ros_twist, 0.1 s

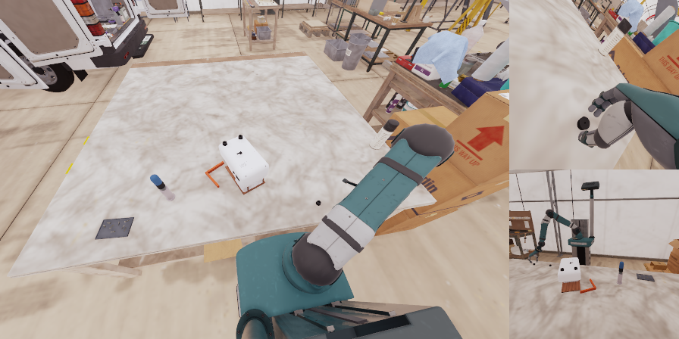R 356 -448 42, 0 0 -100, 52 -85 0, 40, tips 15 19 124, 24 74 125, 7 74 125. Base. Camera 13 160 846, 59 -10 -80, -17 -99 0

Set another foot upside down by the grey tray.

twist: {linear: {x: 0.000, y: -0.006, z: -0.026}, angular: {x: 0.00, y: 0.00, z: 0.00}}
gripper: {position: 0.040}
thumb: {thumb_x: 0.000, thumb_y: 0.000, thumb_z: 0.000}
index: {index_x: 0.000, index_y: 0.000, index_z: 0.000}
middle: {middle_x: 0.000, middle_y: 0.000, middle_z: 0.000}
cmd_vel: {linear: {x: 0.000, y: 0.000}, angular: {z: 0.00}}
